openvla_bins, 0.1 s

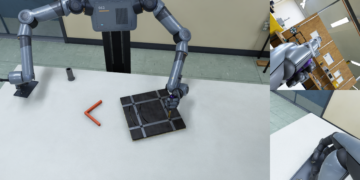R -744 -14 1485, -27 68 68, -4 -71 70, 2, tips 17 33 107, 25 60 109, 6 44 75, -13 40 67. L 142 47 1184, -92 6 -40, -37 -51 77, 0, tips 69 -94 79, 25 -47 84, 6 -36 73, -13 -37 72. Base. Camera 1087, 0 -69 -73

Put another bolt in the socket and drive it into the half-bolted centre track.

128 128 128 128 128 128 7 128 128 128 128 128 128 128 128 128 128 128 128 127 127 129 128 128 128 0 128 128 128 128 128 128 128 128 128 128 128 128 128 128 128
